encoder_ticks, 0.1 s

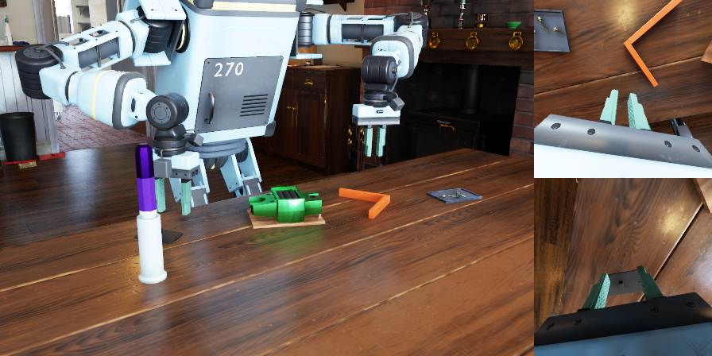R joints 69 69 -68 113 -111 78 97, 401 -368 51, 0 0 -100, 80 59 0, 50. L joints 112 38 -108 107 85 -73 -136, 462 172 115, 0 -1 -100, -43 -90 1, 19. Torso joints 447. Base. Camera 1346 -773 405, -79 54 -28, 57 82 0
2831,2831,1272,3331,786,2941,3147,50,3327,2483,816,3263,3015,1223,497,19,447,0,0,2048

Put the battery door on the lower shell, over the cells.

2820,2848,1274,3323,790,2924,3143,50,3327,2483,816,3262,3016,1222,496,19,447,0,0,2048
